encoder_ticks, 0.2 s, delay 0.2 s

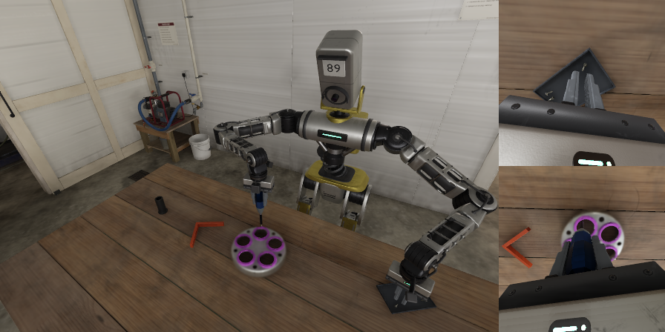R joints 84 50 -84 118 87 -93 53, 385 -179 192, 0 0 -100, -25 97 0, 33. L joints 37 61 -50 96 67 -84 -163, 417 361 41, 0 0 -100, -18 -98 0, 11. Torso joints 411. Base. Camera 1021 246 854, -68 -50 -54, -55 83 -7
3003,2615,1097,3386,3041,987,2652,33,2473,2747,1477,3141,2805,1092,194,11,411,0,0,2048

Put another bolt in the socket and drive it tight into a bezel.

3002,2616,1097,3388,3041,987,2654,23,2467,2740,1473,3133,2798,1102,193,11,411,0,0,2048
